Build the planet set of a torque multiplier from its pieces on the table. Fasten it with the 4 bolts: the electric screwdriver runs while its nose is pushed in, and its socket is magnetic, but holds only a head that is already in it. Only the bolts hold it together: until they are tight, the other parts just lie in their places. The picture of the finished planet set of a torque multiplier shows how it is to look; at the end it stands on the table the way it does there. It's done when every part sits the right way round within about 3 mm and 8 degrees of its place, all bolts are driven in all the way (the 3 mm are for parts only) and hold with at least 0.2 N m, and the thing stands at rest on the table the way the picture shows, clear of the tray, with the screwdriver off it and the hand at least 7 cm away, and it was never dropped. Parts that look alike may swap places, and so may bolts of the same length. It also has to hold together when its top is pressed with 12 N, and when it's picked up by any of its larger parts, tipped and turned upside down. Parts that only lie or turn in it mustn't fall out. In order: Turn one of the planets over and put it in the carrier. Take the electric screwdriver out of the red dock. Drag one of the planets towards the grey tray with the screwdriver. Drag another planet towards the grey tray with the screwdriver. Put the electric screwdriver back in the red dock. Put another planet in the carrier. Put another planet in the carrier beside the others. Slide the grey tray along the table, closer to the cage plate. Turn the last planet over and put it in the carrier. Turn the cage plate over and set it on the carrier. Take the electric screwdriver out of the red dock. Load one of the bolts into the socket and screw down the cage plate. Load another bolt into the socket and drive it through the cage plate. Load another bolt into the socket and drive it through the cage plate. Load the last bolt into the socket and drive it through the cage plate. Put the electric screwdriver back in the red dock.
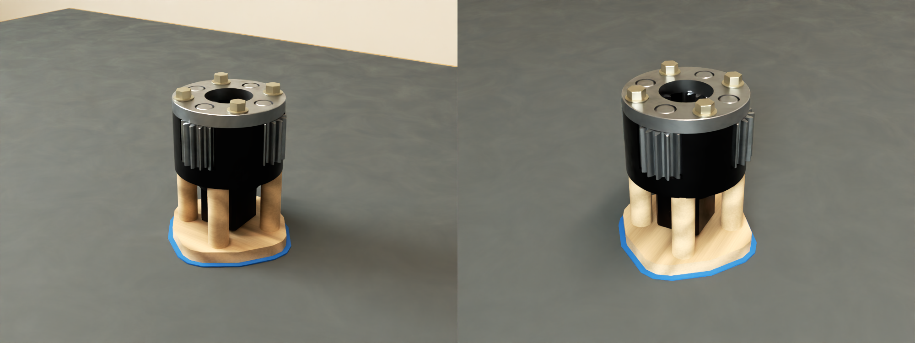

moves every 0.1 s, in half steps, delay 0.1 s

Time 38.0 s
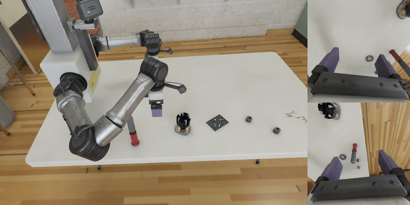C546 R495641378499600500501500400094e440631331 L491665476501600501500501400094e480653548

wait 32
B500497504
B500492511
B500487520
B500482527
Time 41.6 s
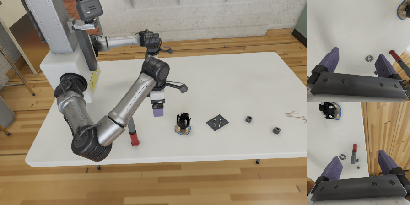C546 R497641379499600500504500400094e444631330 L491665476501600501504501400094e478653548

B499477534
B498471541
B497466548
B496460554
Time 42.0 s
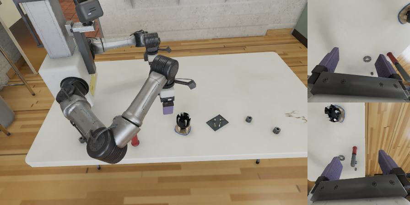C546 R508641382499600500518500402094e460631326 L488665478501600501517501402094e467653547

B494455559
B490451564
B486447569
B483443574
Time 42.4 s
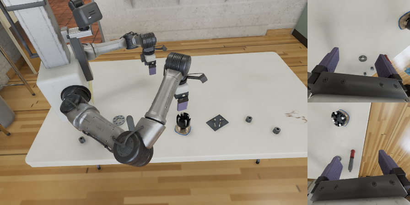C546 R518641386499600500535500406094e482631322 L482665477501600501534501406094e447653541

B479440577
B474439580
B470438582
B465438583
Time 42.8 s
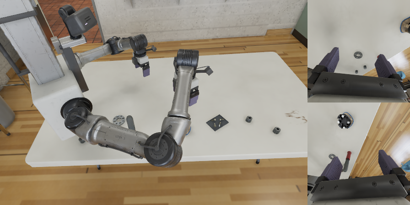C546 R525641392499600499556500417094e506631322 L469665471501600501555501417094e420653525

B460440584
B456443584
B454446583
B452450582
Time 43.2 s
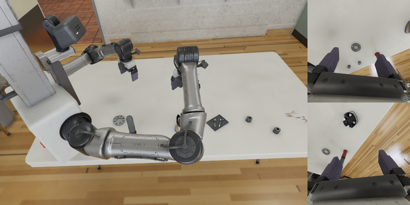C546 R523641398499600499577500436094e522631324 L446665458500600501577501436094e388653500

B450456580
B450461577
B452465573
B453471569
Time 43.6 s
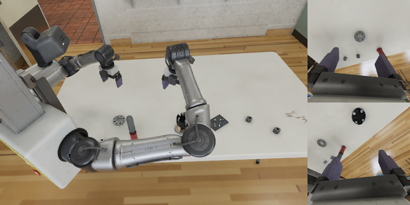C546 R514641402499600499588500453094e530631331 L426665445500600501588501452094e358653471

B455476565
B459480560
B464484554
B468488547
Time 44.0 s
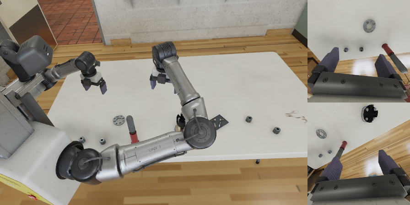C546 R501641405499600499595500470094e530631338 L407665431500600501595501469094e335653444

B472492541
B477494534
B482495527
B487497519
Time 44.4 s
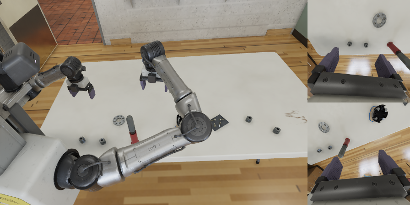C546 R492641406499600499598500480094e527631343 L396665423499600501598501480094e323653428

B493498512
hold
hold
hold
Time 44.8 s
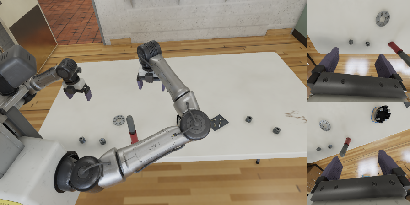C546 R490640407500600499598500482094e527631344 L394665422499600501598501482094e321653425

hold
hold
hold
hold
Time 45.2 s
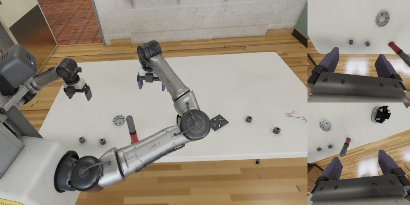C546 R490641407500600499598500482094e527631344 L394665422499600501598501482094e321653425

hold
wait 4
R500510500 L500510500
R500526500e500526500 L500526500e500526500
R500542500e499546502 L500542500e500544500
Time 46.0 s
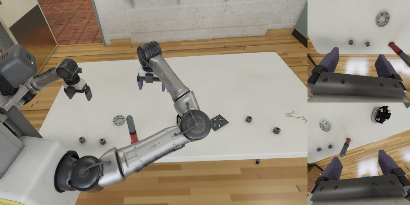C546 R490645407500600499598500482094e527633344 L394669422499600501598501482094e320656425

R500550500e499554502 L498550499e502552501
R500548500e498550499 L500548500e502550501
R500544500e498544499 L500544500
R500530500 L500530500
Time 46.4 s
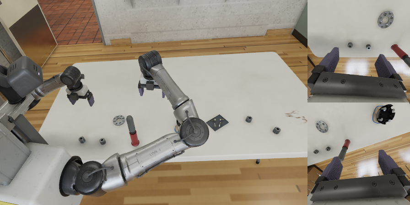C546 R490654407500600499598500482094e527644344 L394678422499600501598501482094e321667425

R500514500 L500512500
hold
hold
hold
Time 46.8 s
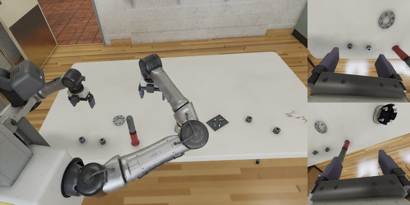C546 R490655407500600499598500482094e527645344 L394679422499600501598501482094e320668425

hold
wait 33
L503504495500500500496
L511518483e502492501
L522534467500502500485e503482502
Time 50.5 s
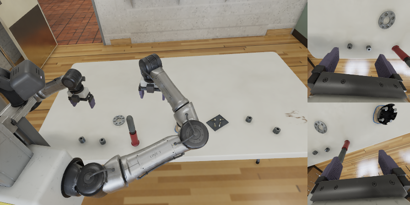C546 R490655407500600499598500482094e527645344 L394680421499600501598501482094e321668425

L529550450500504500500e508474503
Re501496498 L537562438500504500483e516468501
L538568437500504500500e528472502
Re501494498 L539568439498506499482
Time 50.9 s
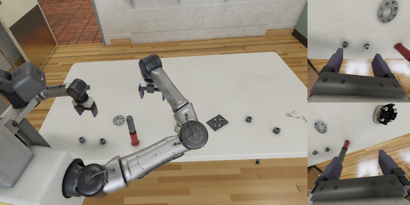C546 R490655407500600499598500482094e527646344 L402694408499600502598501479065e325661425

L536572440498506499500
L533568445501504498490
L526576457500504500500
L519568472
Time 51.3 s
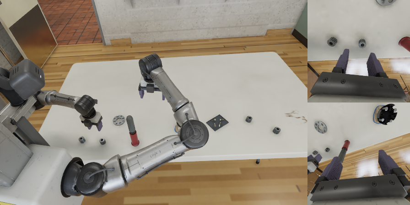C546 R490656407500600499598500482094e527645344 L409709397499600502597501475046e333669424

L512558486
L505540496
L503520499
L500506500
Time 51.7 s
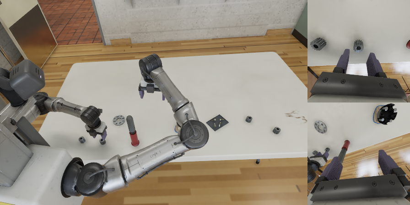C546 R490655407500600499598500482094e527645344 L411718395499600502597501475046e335675423

hold
hold
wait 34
L500502500
L499520502
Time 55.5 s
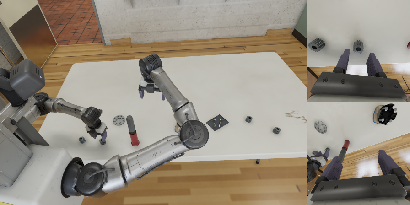C546 R490655407500600499598500482094e527645344 L411719395499600502597501475046e335675423

L498538503
L499540502
L502532501
L502528501
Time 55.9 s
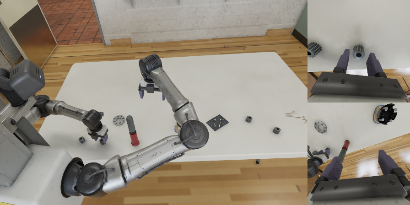C546 R490655407500600499598500482094e527645344 L411726396499600501597501475046e334679422

L501522498
L499512497
hold
hold
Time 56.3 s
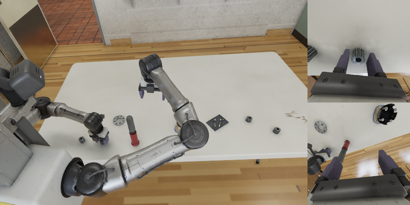C546 R490655407500600499598500482094e527645344 L411729395499600502597501475046e334681422

L502500501500500500474
hold
L500500500
hold
hold
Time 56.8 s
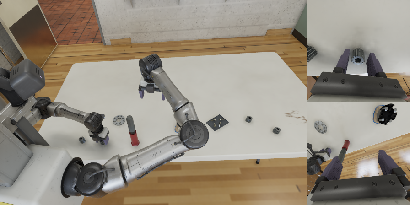C546 R490655407500600499598500482094e527645344 L411729396499600502597501475038e334681422

hold
hold
hold
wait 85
R498502503499500504496 L502490501
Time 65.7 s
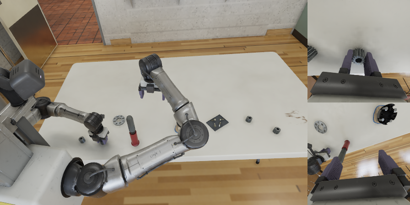C546 R490655407499600499598501482094e527645344 L411729396499600502597501475031e334681422

R488510514494500515500e496496507 L505464503501500496500
R476516525489500531488 L513434509505500486500e493464510
R466518532484500545500 L526414525512500465500
R464520536482500555491 L539408539520500446500
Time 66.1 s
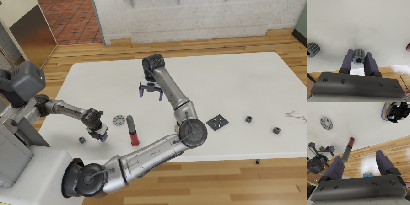C546 R486658412479597491596519482082e526646347 L414717398512599506596490475031e332675423

R466520532480500559500e492524526 L544418539522500435500
R466516528480500559493 L549424535524500429500
R469512527480500559500 L550428534524500429500
R470512526480500559492 L549428535526500430500
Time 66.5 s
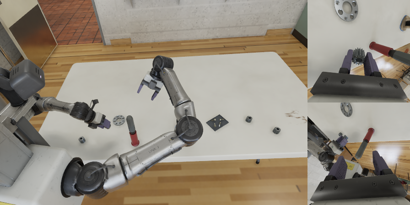C546 R479662418440576477580555476067e524652353 L424701406557579522581450469031e322677423

R469512525481500560500 L546426536525500428500
R467512524481500560492 L543426536525500428500e476566482
R466512525480502559500e485546526 L546422536525500428500
R464512529479500556495 L549420538524500429500
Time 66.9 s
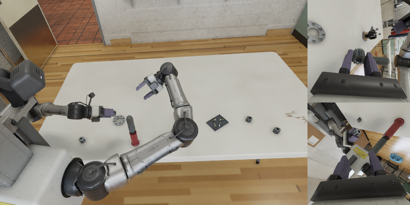C546 R472664424413539468549580465051e521662359 L434685414588534533546423457031e318690419

R459514528481500553500 L552420538522500435500
R455516520486500541500 L553432536520500446500
R456510504493500522500 L550454529512498465500
R463504494 L541476521505498482500
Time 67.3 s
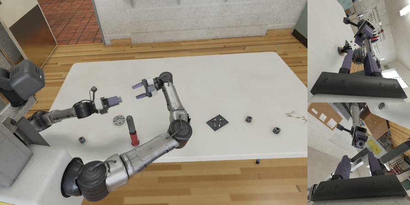C546 R462667428407508465524586456046e517672363 L447670422593493535515418445031e327704413

R480500494 L524490511e522500500
hold
hold
hold
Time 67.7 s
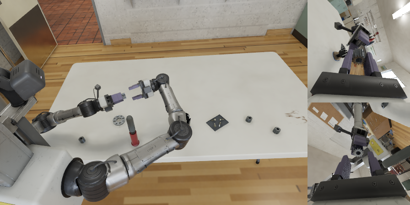C546 R460667427407508465524586456046e517672363 L448669423593492536513418445031e330704413

hold
hold
hold
hold
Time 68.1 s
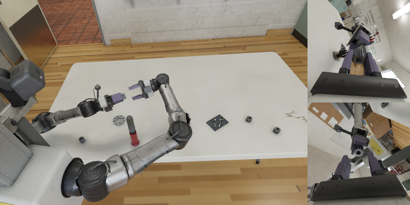C546 R460667427407508465524586456046e517672363 L448669423593492535514418445031e330704413

hold
hold
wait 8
R492500497e502494497
R475500490
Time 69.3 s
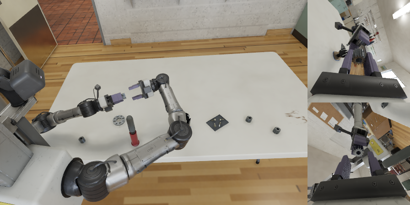C546 R459667427407508465524586456046e517672363 L448669423593492535514417445031e330704413

R464502485
R464504485
R473502489
hold
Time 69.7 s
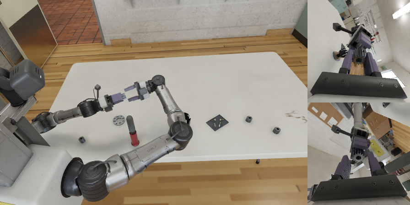C546 R453668424407508465524586456046e518673362 L448669423593492535514417445031e330704413

hold
R502498501500500500474
hold
hold
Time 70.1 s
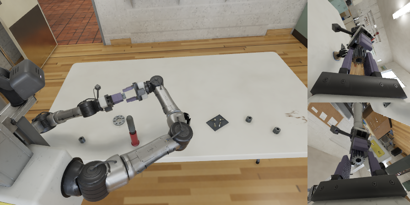C546 R452667424407508465524586456046e518673362 L448669423593492536514417445031e330704413

hold
hold
hold
hold
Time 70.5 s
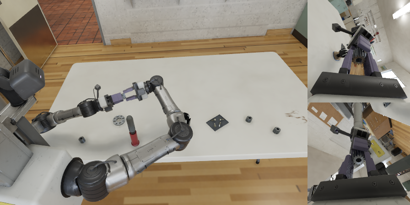C546 R452667424407508465524586456032e518673362 L448669423593492536514417445031e330704413

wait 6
L500500500500500500515
hold
hold
hold
hold
hold
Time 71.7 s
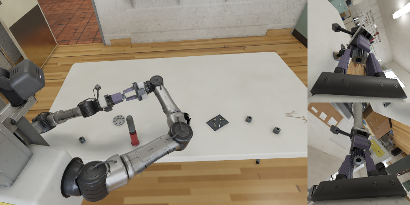C546 R452667424407509465524586456032e518673362 L448669423593492536514417445046e330704413

hold
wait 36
R511500502498502499500 L491502496
R536502507497502493500 L467508488499500504500
R564506509493502481500 L441518480495500514500
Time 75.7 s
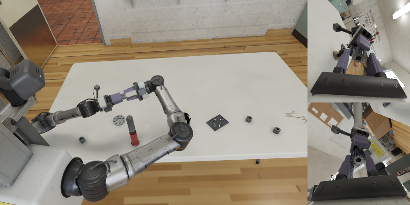C546 R456668425407510466526585455032e518672361 L445670422593493536515418445046e327704413

R583514506488504461500e512460489 L422532476489500531500
R594520501484508446500 L414544473485502548500
R596522497481514436500 L413556472481502557500e418402532
R587524496481518432500 L415562472479500563500
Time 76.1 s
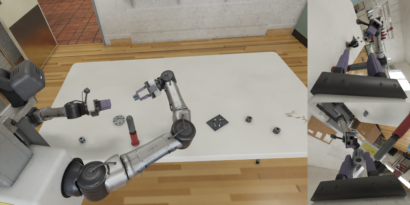C546 R475671425414540469550565444031e521663359 L427679416591525534539420454046e310690418

R584524494484522431500 L418560471476500568500
R582522493487526433500e514456476 L418556471474500570500
R585522495491532436500 L418556471477502569500
R587522496492534437500 L417556473477502569500
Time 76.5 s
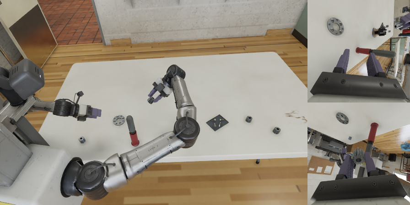C546 R492676424438575478561530427032e524654353 L409691410567570526574442466046e302671421

R589526493495536436500 L417558473474500570500
R589524493501538438500 L414554473476500568500
R593526495504540440500 L414558473477500566500
R593528498508540445500 L420564475478500560500
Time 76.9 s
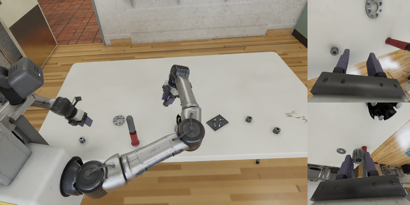C546 R514683423478597492542503409031e527651347 L389704403520598509595483474046e302664422

R592534497510536453500 L433568481485500548500
R577540497509526465500 L450568485489500534500
R544546499506514480500 L475560490493500517500
R516540501 L493544496e504518501
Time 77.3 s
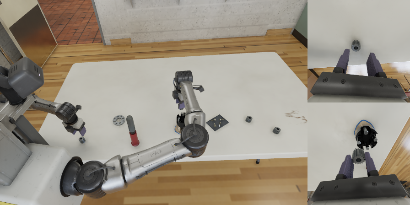C546 R527691423498600500527500404031e529652342 L380717400500600502597500475046e302668421

R503522502e498500499 L500522500
R501504503500500500500
hold
hold
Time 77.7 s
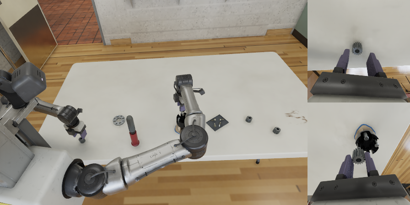C546 R528693423499600500527501404031e529652342 L380719400500600501597500474046e302669422

hold
hold
hold
hold
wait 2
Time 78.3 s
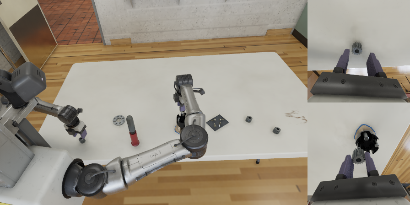C546 R528694423499600500527500404031e529652342 L380719400500600501597500475046e302670422

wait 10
R498510499500498500500
R495524497500494500500
R495532497
R498528499
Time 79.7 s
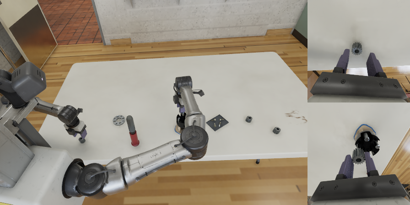C546 R527699423499600500530500404031e529654341 L380719400500600501597500475046e302670422

R500526500
R502526501
R502532501
R501534503
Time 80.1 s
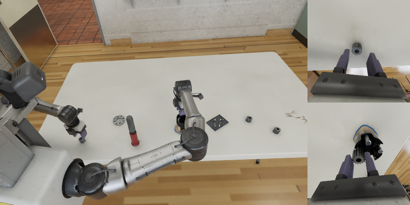C546 R527705423499600500529501404031e529656341 L380719400500600501597500475046e302670422

R499526502
hold
R499502502 L500500500
hold
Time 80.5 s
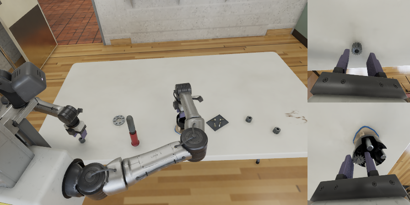C546 R528708423499600500529500404031e529657342 L380719400500600501597500475046e302670422

hold
hold
R499498502500498500514
R499498502500498500507
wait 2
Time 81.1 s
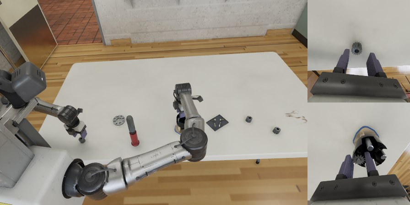C546 R528708423499600500530500405031e529657342 L380719400500600501597500474046e302670422

hold
hold
hold
hold
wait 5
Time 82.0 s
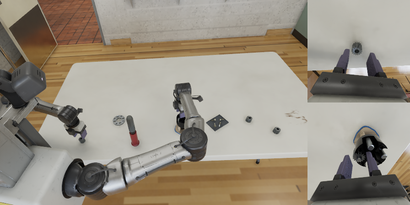C546 R527707423499600500530500405038e529657342 L380719400500600501597500475046e302670422

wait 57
R497486498
R491460496
R473438489500498500505
R451432476500496500500
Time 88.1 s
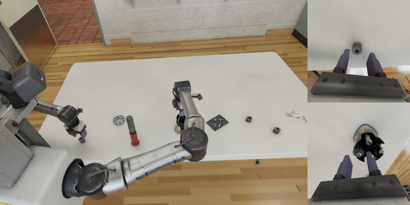C546 R523698422499600500531500405038e529655341 L381719400500600501597500475046e302670422

R431438466500494500500
R419444462500492500500
R415448464500490500507e502478487
R416448467499490502500
